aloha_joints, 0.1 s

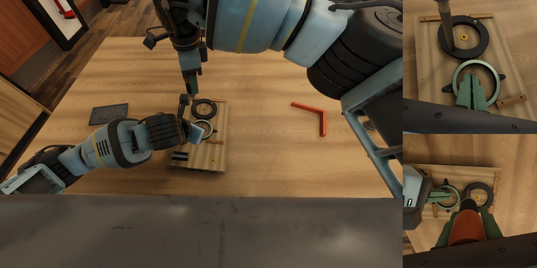R joints 126 1 -86 70 -90 100 -32, 550 28 184, 4 -9 -99, 98 17 3, 37. L joints 78 27 -68 124 25 -84 -130, 483 19 49, 57 -32 -76, -49 -87 0, 2. Torso joints 351. Base. Camera 199 1 476, 51 1 -86, 1 -100 0
[1.357, 0.463, -1.180, 2.162, 0.435, -1.459, -2.271, 0.02, 2.208, 0.017, -1.499, 1.215, -1.579, 1.743, -0.553, 0.33, 0.351, 0.000, 0.000, 0.000]

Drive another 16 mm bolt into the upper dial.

[1.350, 0.459, -1.190, 2.137, 0.435, -1.450, -2.274, 0.00, 2.204, 0.027, -1.490, 1.216, -1.572, 1.737, -0.560, 0.25, 0.351, 0.000, 0.000, 0.000]
